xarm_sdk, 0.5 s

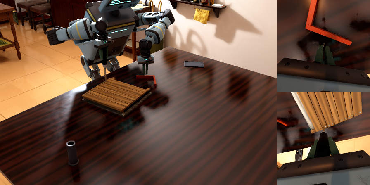R 465 -305 218, 1 0 -100, 17 -99 0, 29. L 492 12 28, 0 0 -100, -46 -89 0, 8. Base. Camera 1921 -1150 920, -69 53 -50, 61 79 0
right.set_servo_cartesian([464.6, -304.9, 217.7, 179.8, -0.4, 9.8])
right.set_gripper_position(226)
left.set_servo_cartesian([491.9, 12.1, 28.1, -179.9, 0.1, -27.6])
left.set_gripper_position(58)
base.move(0.0, 0.0, 0.0)

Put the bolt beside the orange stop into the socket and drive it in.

right.set_servo_cartesian([463.9, -305.0, 215.6, 179.7, -0.4, 9.8])
right.set_gripper_position(0)
left.set_servo_cartesian([491.8, 12.2, 28.1, -179.9, 0.1, -27.6])
left.set_gripper_position(68)
base.move(0.0, 0.1, 0.0)
